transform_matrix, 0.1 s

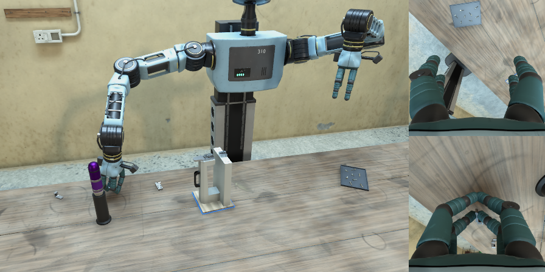R 380 -593 32, -9 -12 -99, 90 -43 -3, 0, tips 19 -4 129, 19 5 130, -19 7 130, -19 -8 130. L 446 207 363, 0 0 -100, 77 -64 0, 112, tips 19 66 131, 19 -66 131, -19 -66 131, -19 66 131. Base. Camera 1327 -470 709, -87 19 -46, 22 98 0
right matrix: 0.425 0.901 -0.092 0.380 0.893 -0.433 -0.122 -0.593 -0.150 -0.030 -0.988 0.032; gripper: 0.000; thumb: 0.019 -0.004 0.129; index: 0.019 0.005 0.130; middle: -0.019 0.007 0.130; ring: -0.019 -0.008 0.130
left matrix: 0.641 0.767 0.000 0.446 0.767 -0.641 -0.001 0.207 -0.001 0.000 -1.000 0.363; gripper: 0.112; thumb: 0.019 0.066 0.131; index: 0.019 -0.066 0.131; middle: -0.019 -0.066 0.131; ring: -0.019 0.066 0.131
base: 0.000 0.000 0.000

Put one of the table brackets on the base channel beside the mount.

right matrix: 0.095 0.983 -0.157 0.380 0.960 -0.133 -0.248 -0.593 -0.265 -0.127 -0.956 0.035; thumb: 0.019 0.015 0.118; index: 0.019 -0.025 0.109; middle: -0.019 -0.023 0.109; ring: -0.019 0.022 0.109
left matrix: 0.642 0.767 -0.001 0.446 0.767 -0.642 -0.002 0.207 -0.002 0.000 -1.000 0.363
